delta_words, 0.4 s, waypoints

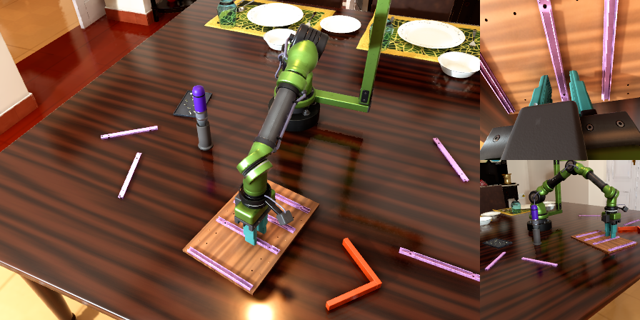R 3 783 593, -1 100 0, 58 1 81, 30. Camera 819, -3 68 74, 100 4 0

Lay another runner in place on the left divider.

R right 2 up 4 near 1 ccw 2
